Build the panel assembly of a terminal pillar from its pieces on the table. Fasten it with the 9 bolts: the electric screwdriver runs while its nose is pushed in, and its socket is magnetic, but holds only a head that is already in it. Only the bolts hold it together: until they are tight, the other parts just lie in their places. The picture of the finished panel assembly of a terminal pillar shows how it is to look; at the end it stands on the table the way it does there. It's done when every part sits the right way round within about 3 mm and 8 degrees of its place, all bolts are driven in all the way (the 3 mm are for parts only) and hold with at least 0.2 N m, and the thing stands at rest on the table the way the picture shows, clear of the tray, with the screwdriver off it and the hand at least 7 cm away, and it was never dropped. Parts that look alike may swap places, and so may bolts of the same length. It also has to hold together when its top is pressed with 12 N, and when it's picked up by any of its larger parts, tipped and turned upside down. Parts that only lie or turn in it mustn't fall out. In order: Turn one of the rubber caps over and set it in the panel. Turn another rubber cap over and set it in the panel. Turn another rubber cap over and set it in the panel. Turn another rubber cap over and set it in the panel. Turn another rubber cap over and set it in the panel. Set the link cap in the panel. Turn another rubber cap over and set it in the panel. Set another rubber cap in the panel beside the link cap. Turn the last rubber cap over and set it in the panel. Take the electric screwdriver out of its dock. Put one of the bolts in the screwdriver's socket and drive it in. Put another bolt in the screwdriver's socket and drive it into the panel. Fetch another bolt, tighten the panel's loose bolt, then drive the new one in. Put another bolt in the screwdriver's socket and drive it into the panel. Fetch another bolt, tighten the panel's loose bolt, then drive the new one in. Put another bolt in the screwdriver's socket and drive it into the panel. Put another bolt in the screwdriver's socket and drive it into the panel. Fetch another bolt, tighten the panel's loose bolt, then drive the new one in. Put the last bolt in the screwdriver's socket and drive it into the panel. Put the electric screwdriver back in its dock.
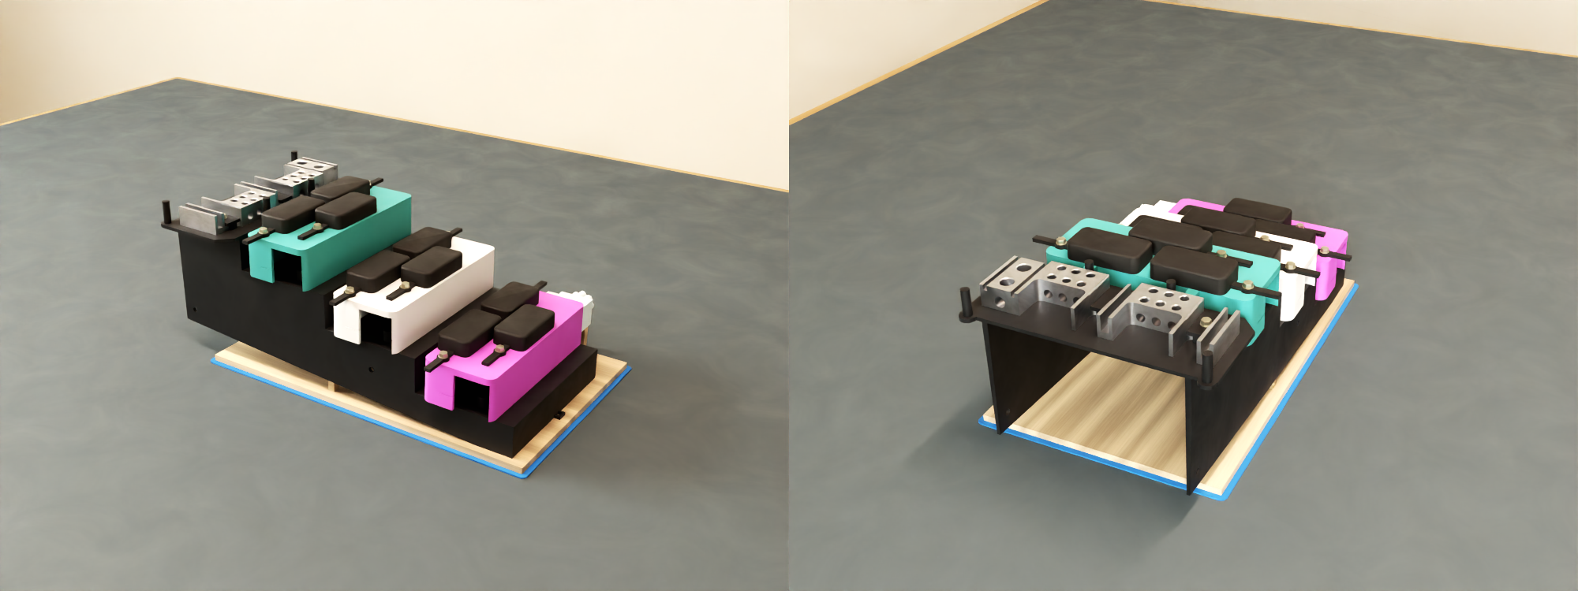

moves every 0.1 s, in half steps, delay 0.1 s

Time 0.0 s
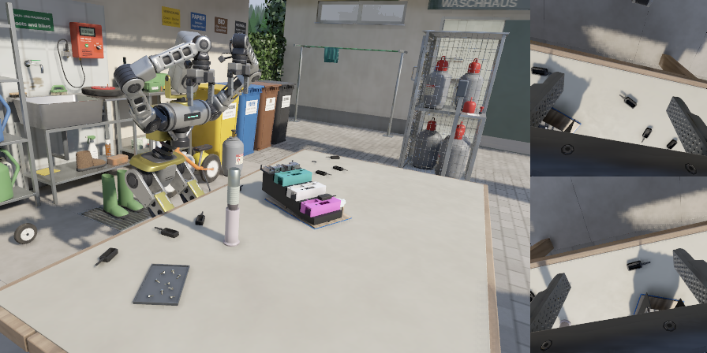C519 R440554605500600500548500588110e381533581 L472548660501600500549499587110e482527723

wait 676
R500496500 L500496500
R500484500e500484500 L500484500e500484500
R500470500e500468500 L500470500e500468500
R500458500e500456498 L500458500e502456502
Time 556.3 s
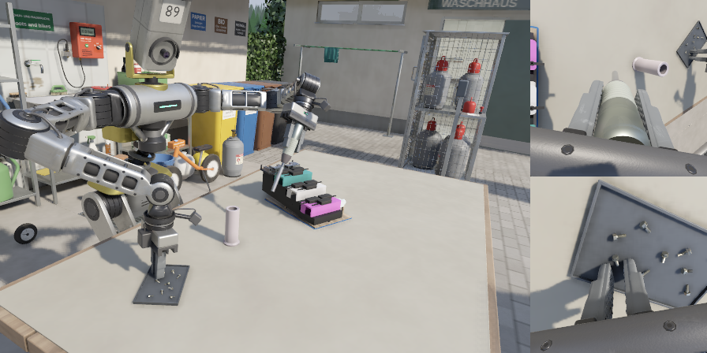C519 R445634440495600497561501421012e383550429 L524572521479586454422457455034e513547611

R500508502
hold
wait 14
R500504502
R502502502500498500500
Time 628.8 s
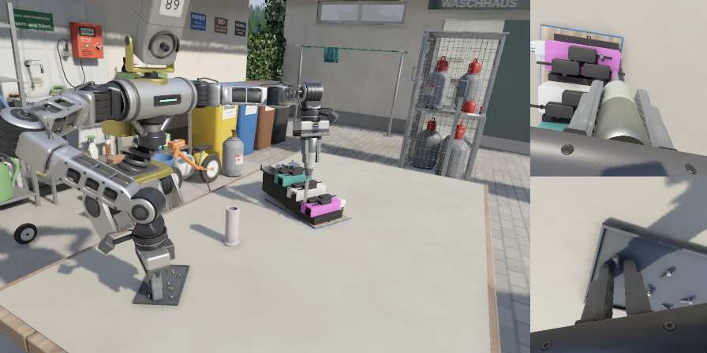C519 R449634421505600503447500585012e382549429 L542583530508598485415499448034e514542605

R498502500500500500495 L502518498
L502522498
R500502500 L502522498
L500522500
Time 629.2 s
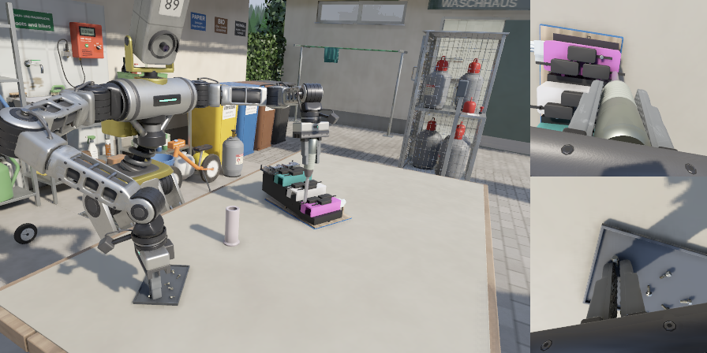C519 R449634421505600503447500585005e382549429 L542584530508599485415499448034e514542605

hold
L502522500
hold
R502500498
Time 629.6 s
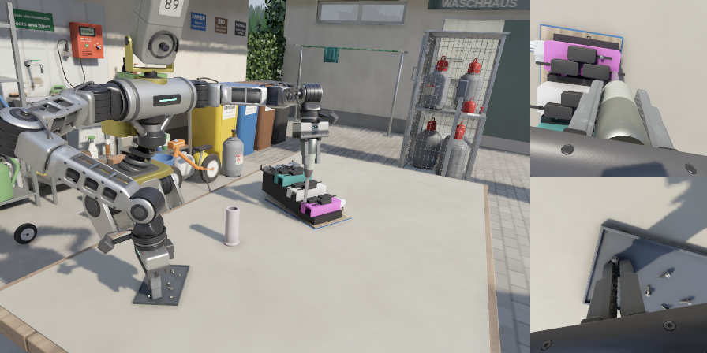C519 R449634421505600503447500585005e382549429 L542585530509598485415499448034e514542605

R500498498
R497498496
R497498496
R497500494
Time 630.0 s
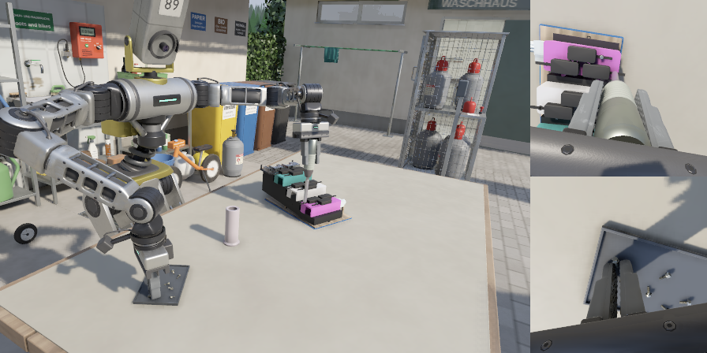C519 R448634420505600503447500585005e381549429 L542585530508599485415499448034e514543605

R495500497
R498502498
R500504500
hold
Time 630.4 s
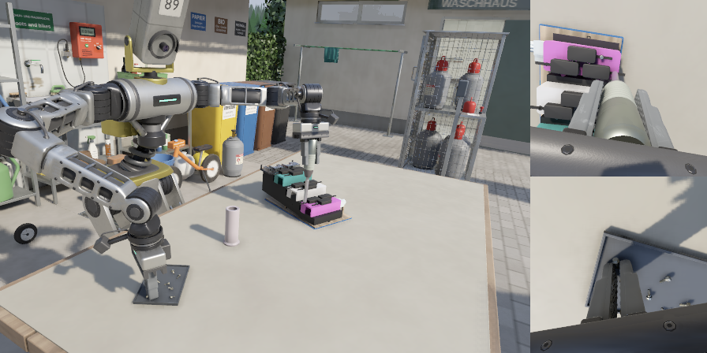C519 R447634420505600503447500585005e380549429 L542585530509599485415499448034e514543605

hold
R502502500500500500494
hold
hold
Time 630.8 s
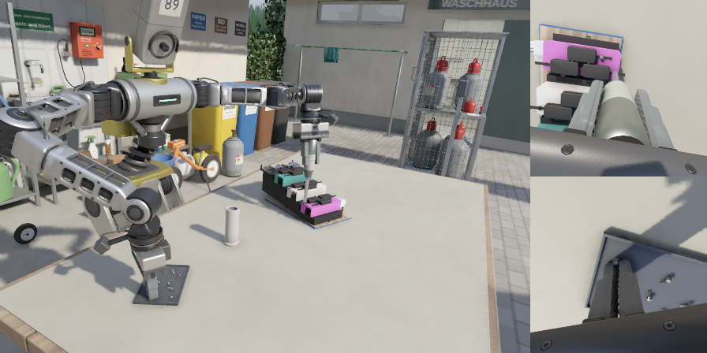C519 R447634420505600503447500585002e380549429 L542585530508599485415499448034e514543605

hold
hold
hold
hold
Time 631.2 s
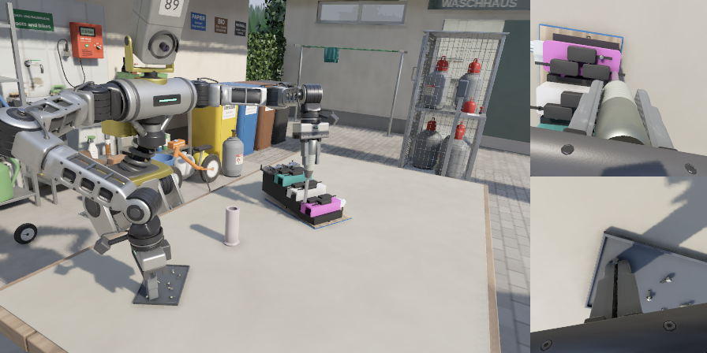C519 R447634420505600503447500585001e380549429 L542585530508599485415499448034e514543605

hold
hold
hold
hold
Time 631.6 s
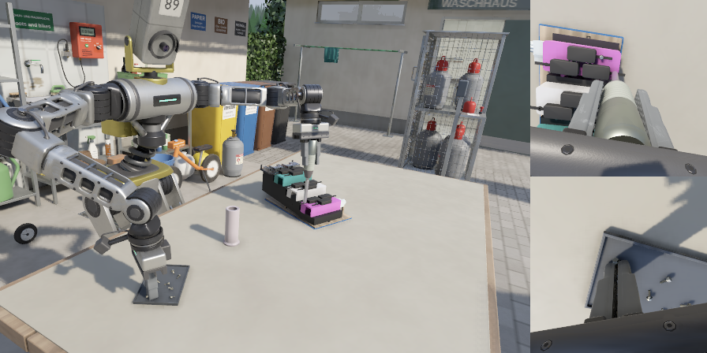C519 R447634420505600503447500585001e380549429 L542585530508599485415499448034e514543605

hold
hold
hold
hold
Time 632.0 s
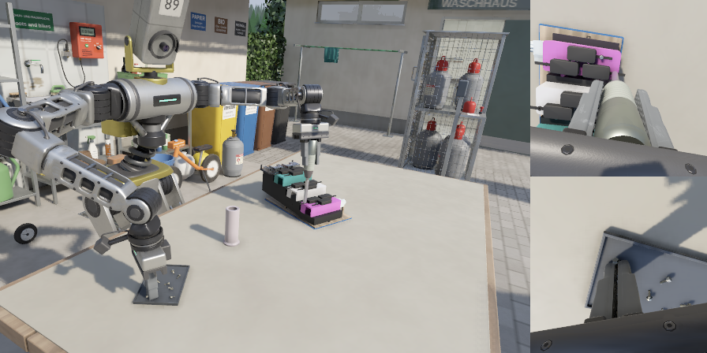C519 R447634420505600503447500585001e380549429 L542585530509598485415499448034e514543605

hold
hold
hold
hold
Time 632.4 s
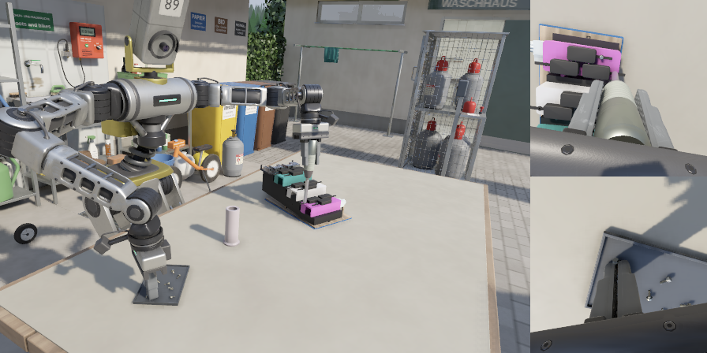C519 R447634420505600503447500585001e380549429 L542585530508598485415499448034e514543605

hold
hold
hold
hold
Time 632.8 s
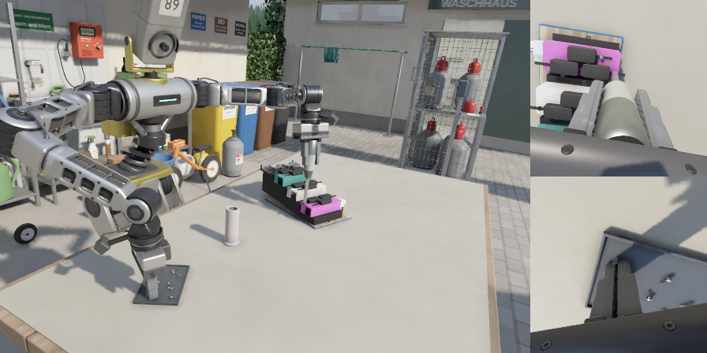C519 R447634420505600503447500585001e380549429 L542585530508598485415499448034e514543605

hold
hold
hold
hold
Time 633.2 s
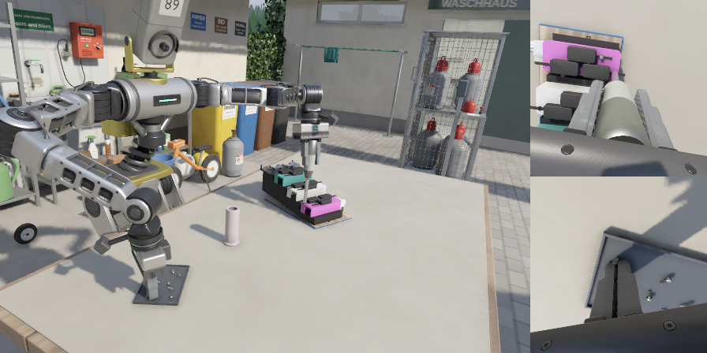C519 R447634420505600503447500585001e380549429 L542585530508598485415499448034e514543605

hold
hold
hold
hold
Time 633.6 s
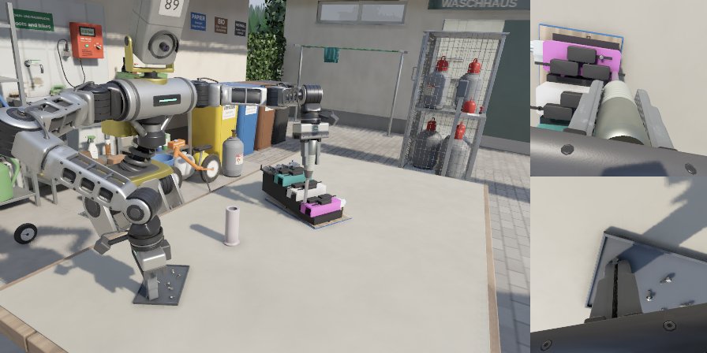C519 R447634420505600503447500585001e380549429 L542585530508598485415499448034e514543605

hold
hold
hold
hold
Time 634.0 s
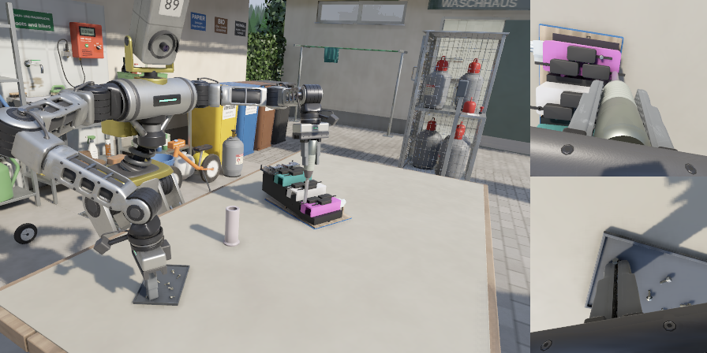C519 R447634420505600503447500585001e380549429 L542585530508598485415499448034e514543605

hold
hold
hold
hold
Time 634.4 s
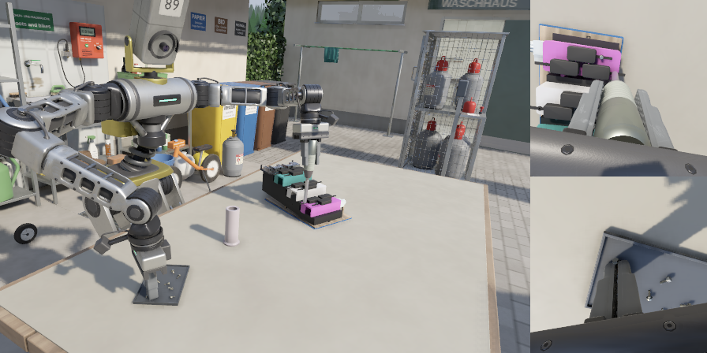C519 R447634420505600503447500585001e380549429 L542585530508598485415499448034e514543605

hold
hold
hold
hold
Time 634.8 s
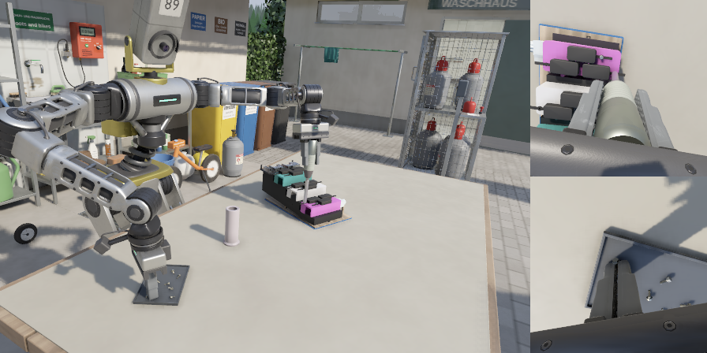C519 R447634420505600503447500585001e380549429 L542585530508598485415499448034e514543605

hold
hold
hold
hold
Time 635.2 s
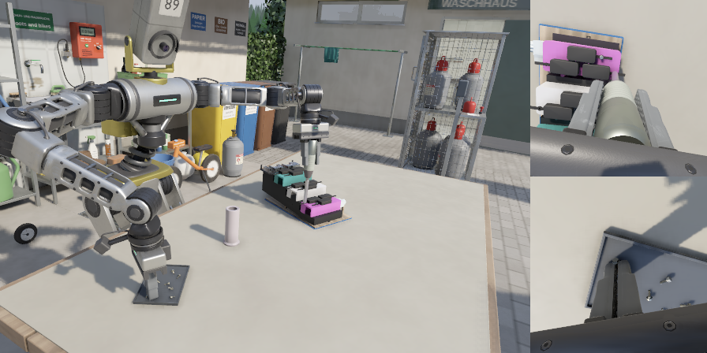C519 R447634420505600503447500585001e380549429 L542585530508598485415499448034e514543605

hold
hold
hold
hold
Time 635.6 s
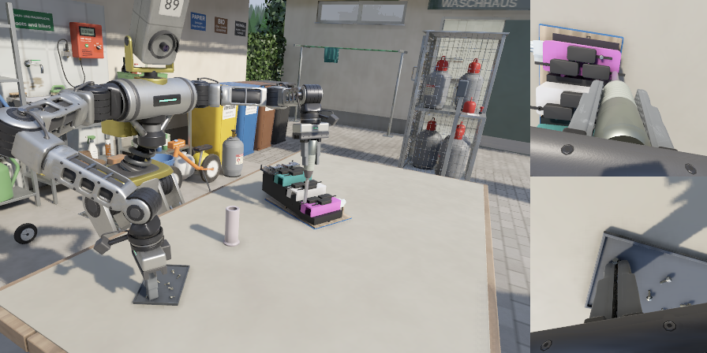C519 R447634420505600503447500585001e380549429 L542585530508598485415499448034e514543605

hold
hold
hold
hold
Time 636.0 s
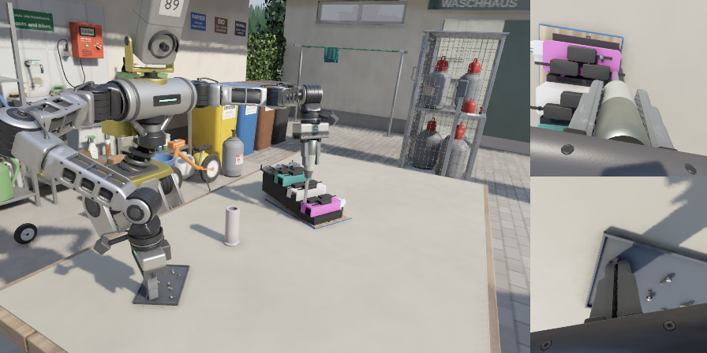C519 R447634420505600503447500585001e380549429 L542585530508598485415499448034e514543605

hold
hold
hold
hold
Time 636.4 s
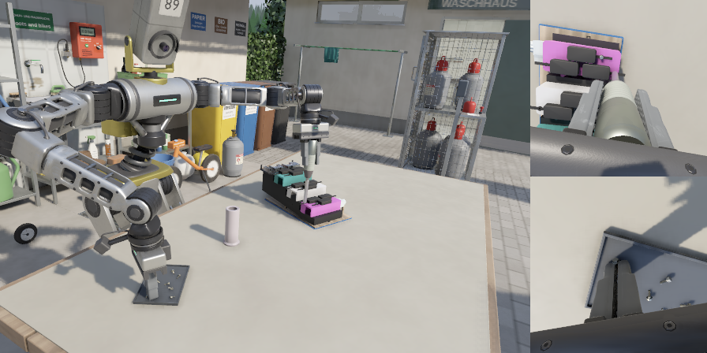C519 R447634420505600503447500585001e380549429 L542585530508598485415499448034e514543605

hold
hold
hold
hold
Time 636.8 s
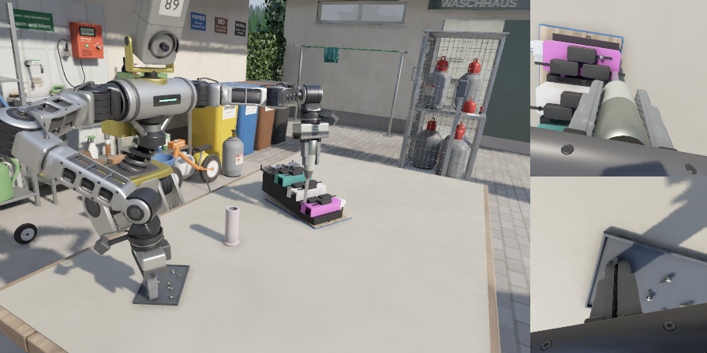C519 R447634420505600503447500585001e380549429 L542585530508598485415499448034e514543605

hold
hold
hold
hold
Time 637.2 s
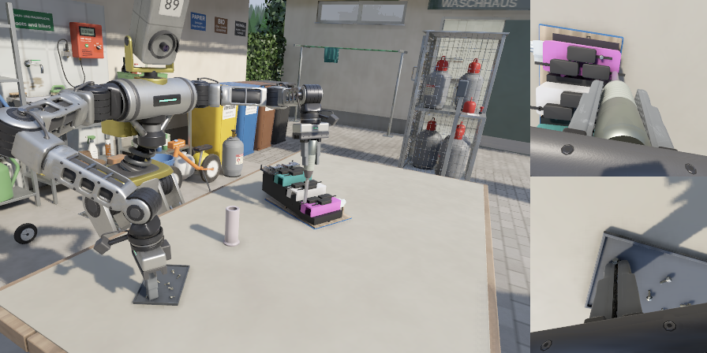C519 R447634420505600503447500585001e380549429 L542585530508598485415499448034e514543605

hold
hold
hold
R500500500 L502514498
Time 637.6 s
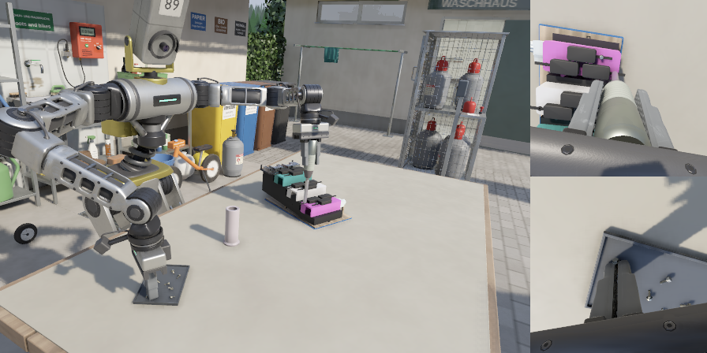C519 R447634420505600503447500585001e380549429 L542585530508598485415499448034e514543605

R502494500 L502504498
R505484503502496500500 L502492500
R510470512504486497500 L500484500
R516462521503476495500 L502480500
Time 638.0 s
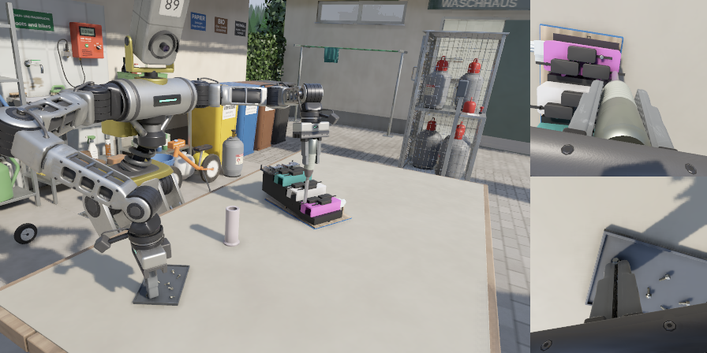C519 R448633420505600504446500584001e380549429 L542584530508599485415499448034e514542605

R524456532504464491500 L504474499498500498500
R532456541506454487500 L508480501498500498500
R535460548505448485500 L517486505495500495500
R538462552503444483500 L524490508493500493500
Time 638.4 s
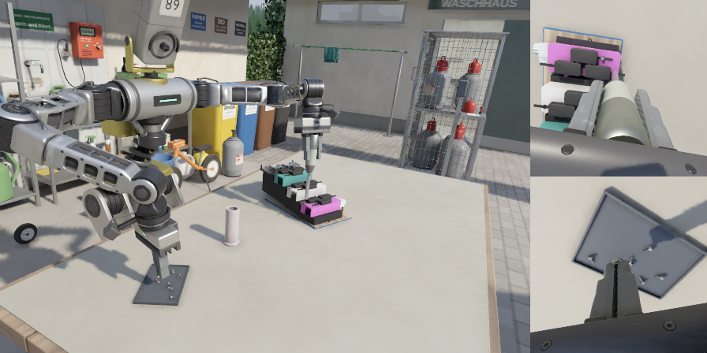C519 R453623427510599509426501567001e379547429 L543580530509598484415499448034e514541605

R538464552503444483500 L526500507491500494500
R538464550503444481500e512490500 L525508506491500496500
R536466550502444479500 L517512503495500497500
R534470551500446478500 L507512503
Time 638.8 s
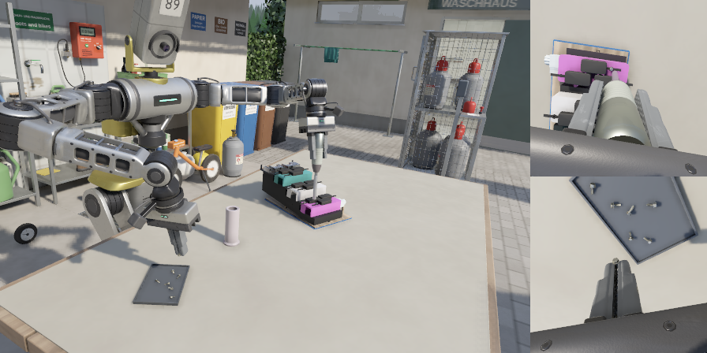C519 R461615438518597517406512531001e381545429 L549580531513597478415500448034e514541609

R534474551498446476500 L500510500500500498500
R534476551498446476500
R534476551498448476500
R536476552495448474500
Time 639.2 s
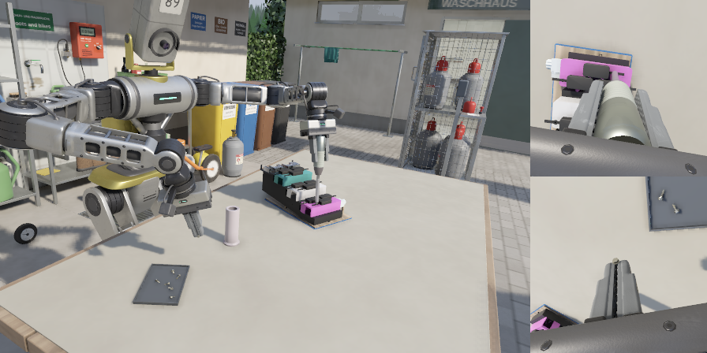C519 R469609449525593525405529490001e384545429 L550582531515596477415501448034e513542610

R538476554493448471500
R538478552493450471500e522498500
R538482550493450471500
R540484550492450469500
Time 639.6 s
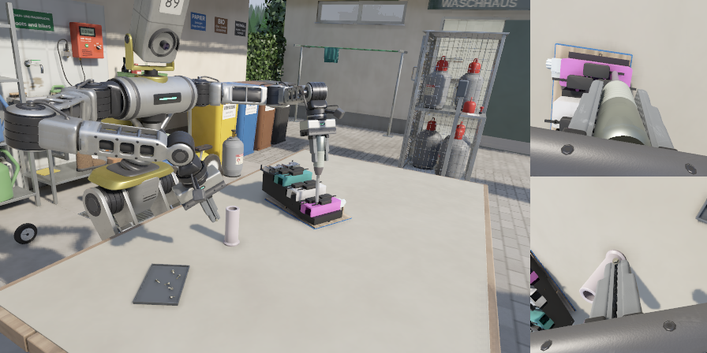C519 R477604461533588533424546453001e389545429 L549582531515596477415501448034e513542609

R538490552490452467500
R536496552490454467500
R536498552488454466500
R536500552487454464500
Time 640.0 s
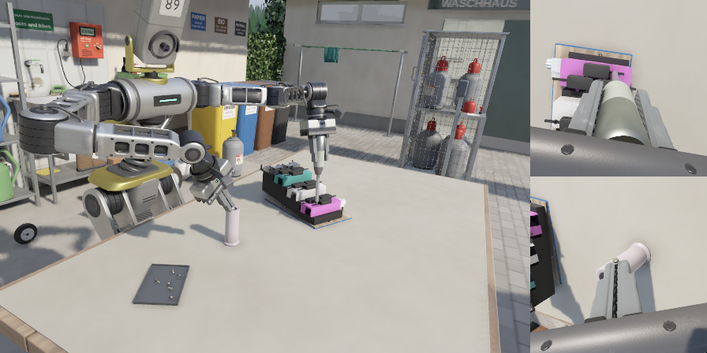C519 R485601473540582541459556428001e395548430 L549582531515596477415501448034e513543609

R536502552485456464500
R538504550485458464500
R537506548485458462500
R535508546483458460500e530518511
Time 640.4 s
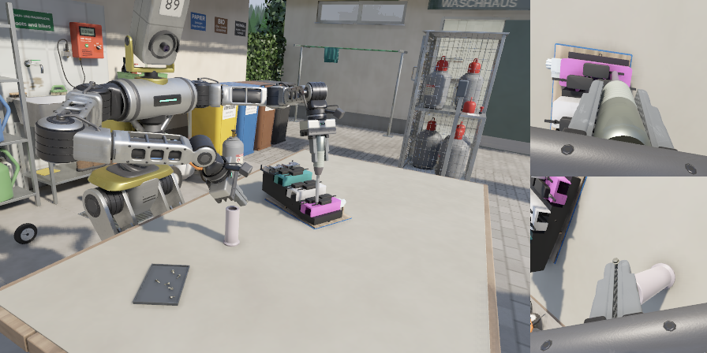C519 R493602484546575547502552415001e402552431 L549582531515596477415501448034e513543609

R535510548483460460500
R536510550482462459500
R536512550480464459500
R533512547480466459500
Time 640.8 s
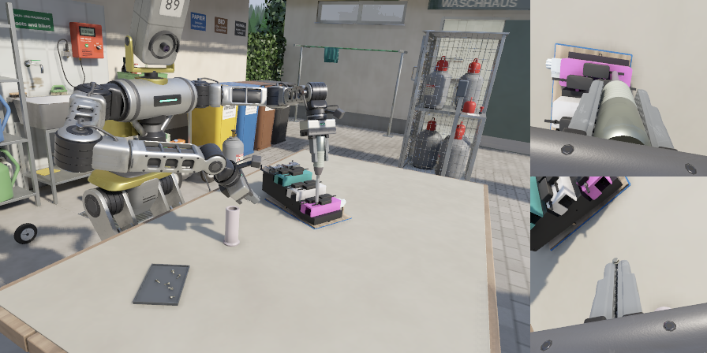C519 R501604495552566553542534416001e408557434 L549582531515596477415501448034e513543609

R530510541481470463500
R525510534484476468500
R517508525490484477500
R509506517493490485500
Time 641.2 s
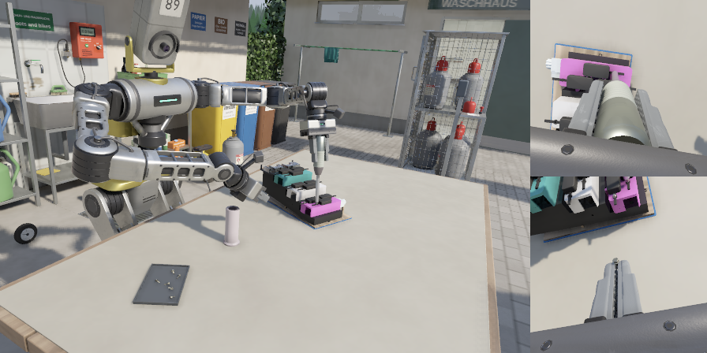C519 R508606505557559557567507426001e414563438 L549582531515596477415501448034e513543609

R503502506497494492500
R500500502
hold
hold
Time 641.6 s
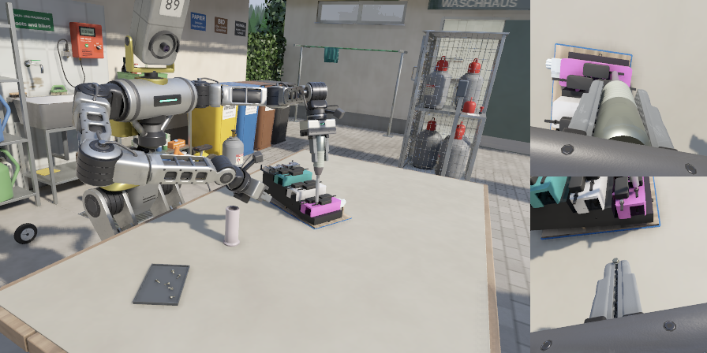C519 R509607507558556559571501429001e415565439 L549582531515596477415500448034e513543609

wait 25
L500500502
L501502504
L501504504
L500504500
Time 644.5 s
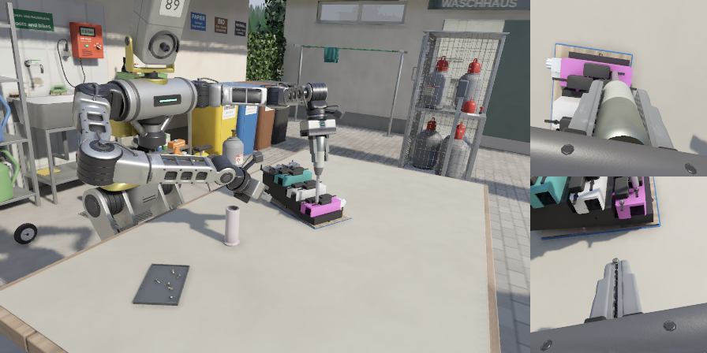C519 R509607507558556559571501429001e416565439 L550583532515596477415500448034e513543610

L500502498
L502502498
L502502498
L503500495
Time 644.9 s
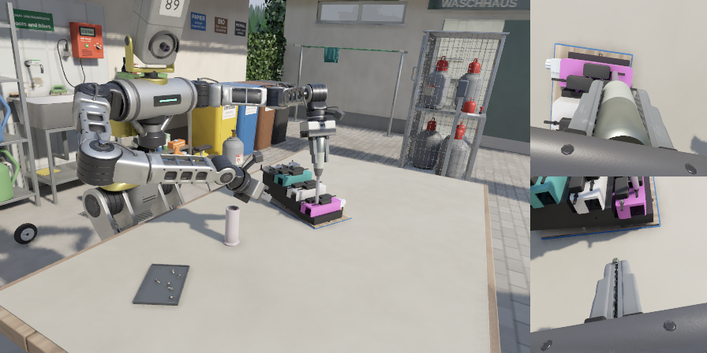C519 R509607507558556559571501429001e415565439 L550584532514596477415500448034e513543609

L505504493505500503500
L506510489507500505500
L508516488509500506500
L508520488509500506500
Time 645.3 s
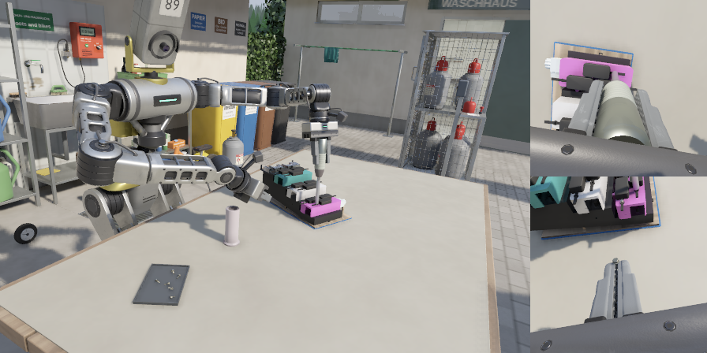C519 R509607507558556559571501429001e416565439 L551584530512597481415500448034e514543605

L505520493505500505500
hold
L500516500
hold
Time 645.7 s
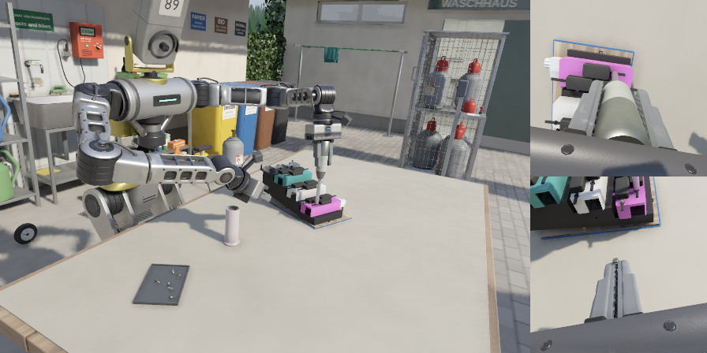C519 R509607507558556559571501429001e416565439 L552585529509598485415500448034e514542600

hold
hold
hold
hold
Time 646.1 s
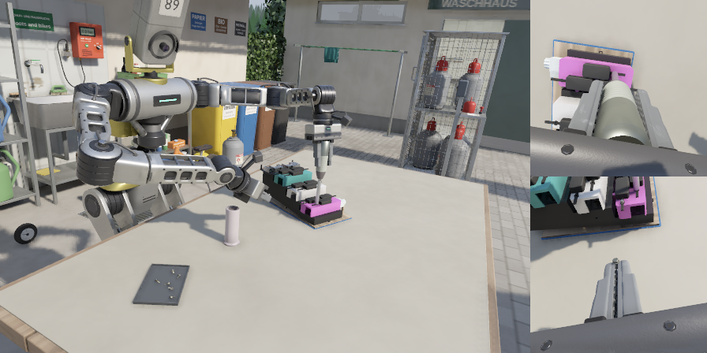C519 R509607507558556559571501429001e416565439 L552585529509598485415500448034e514542600

hold
hold
hold
hold
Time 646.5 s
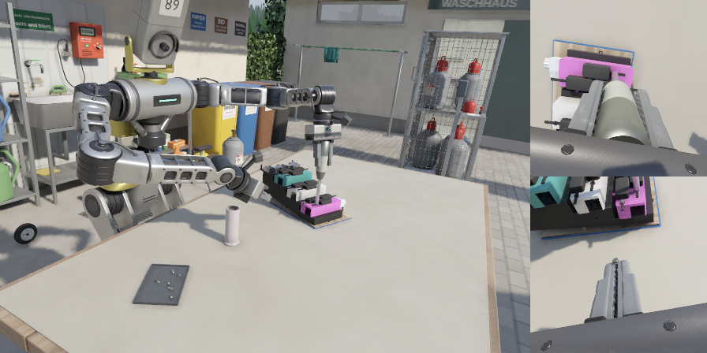C519 R509607507558556559571501429001e416565439 L552585529509598485415500448034e514542600

hold
hold
hold
hold
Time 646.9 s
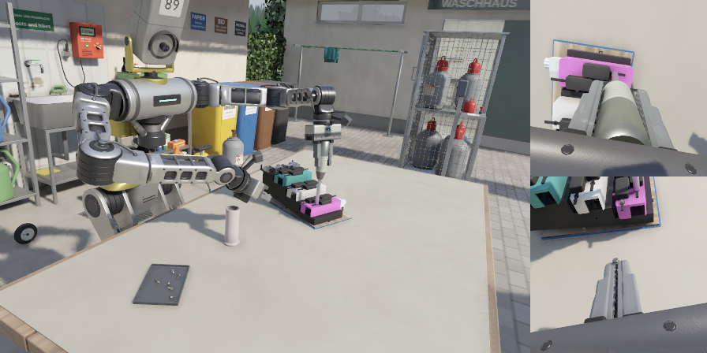C519 R509607507558556559571501429001e416565439 L552585529509598485415500448034e514543600

hold
hold
hold
hold
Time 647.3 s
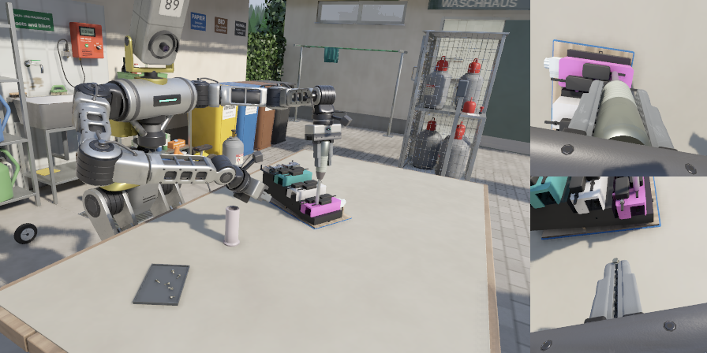C519 R509607507558556559571501429001e416565439 L552585529509598485415500448034e514543600

hold
hold
hold
hold
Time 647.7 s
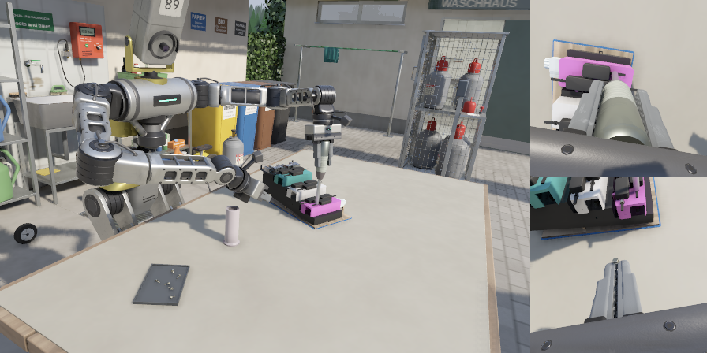C519 R509607507558556559571501429001e416565439 L552585529509598485415500448034e514543600

hold
hold
hold
hold
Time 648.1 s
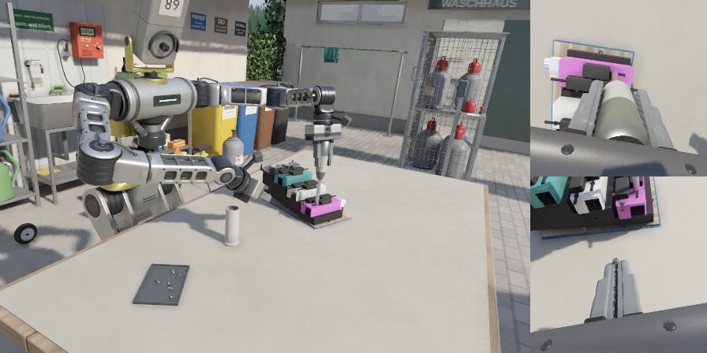C519 R509607507558556559571501429001e416565439 L552585529509598485415500448034e514543600

hold
hold
hold
hold
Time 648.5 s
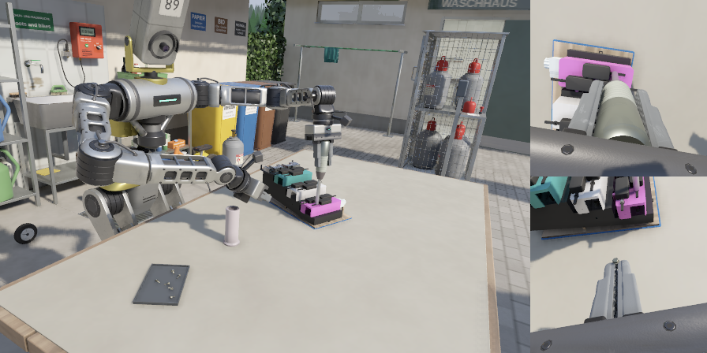C519 R509607507558556559571501429001e416565439 L552585529509598485415500448034e514543600

hold
hold
hold
hold
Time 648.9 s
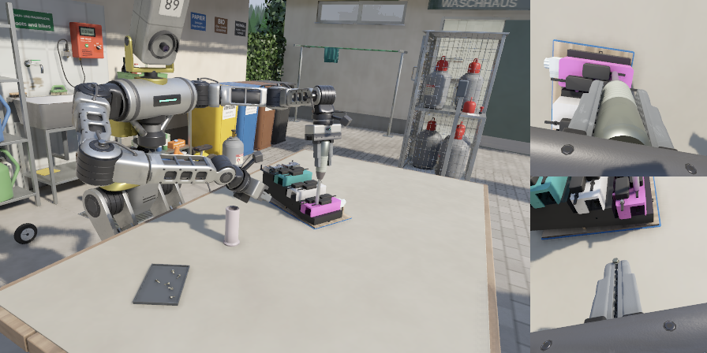C519 R509607507558556559571501429001e416565439 L552585529509598485415500448034e514543600

hold
hold
hold
hold
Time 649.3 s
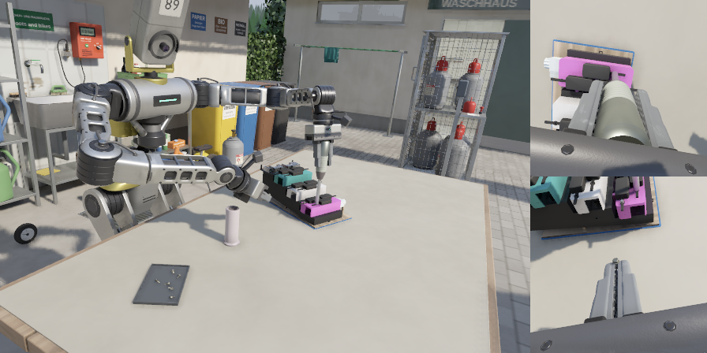C519 R509607507558556559571501429001e416565439 L552585529509598485415500448034e514543600

hold
hold
hold
hold
